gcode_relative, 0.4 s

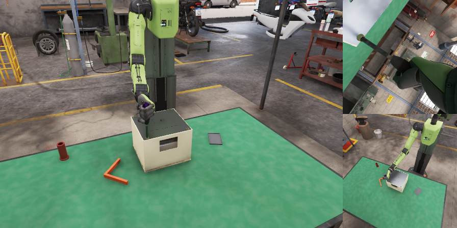R 771 -300 340, 74 -67 -6, 67 74 -5, 0, tips 35 64 102, 20 38 67, 5 37 66, -10 35 61. Base. Camera 1623 -399 846, -83 24 -49, 28 96 1

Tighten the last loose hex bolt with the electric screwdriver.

G91 G1 X-1.6 Y-1.6 Z-0.3
